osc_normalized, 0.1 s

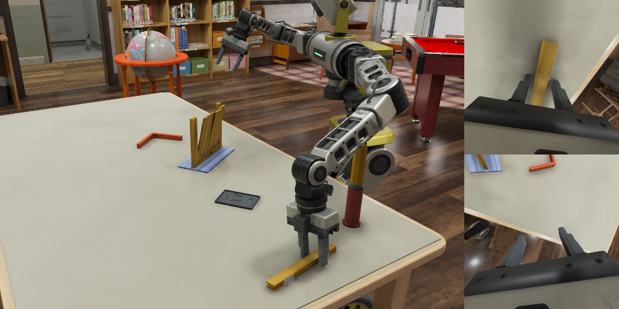R 390 -319 258, 42 0 -91, 79 -50 37, 66. L 336 670 16, -8 12 -99, -52 84 15, 42. Base. Camera 653 1447 613, -15 -91 -39, -99 16 0

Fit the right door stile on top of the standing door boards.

[0.000, 0.000, 0.000, 0.000, 0.000, 0.000, -0.21, -0.006, -0.004, -0.004, -0.007, -0.001, 0.002, 0.22, 0.000, 0.000, 0.000]
